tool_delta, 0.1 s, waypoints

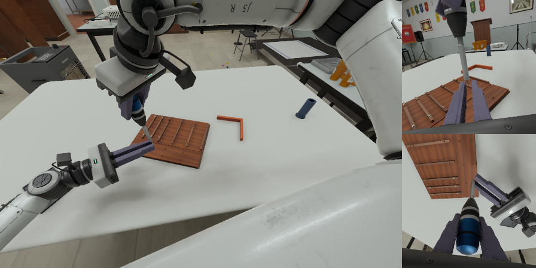R -183 235 283, -47 85 24, -45 0 -89, 37. L -180 386 270, 81 13 57, 58 -1 -82, 12. Base. Head -20 50. Camera 491, 0 77 64, 100 0 0

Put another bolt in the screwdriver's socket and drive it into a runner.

R500484496499501499490 L499500484500498500500 B500500500 E501501
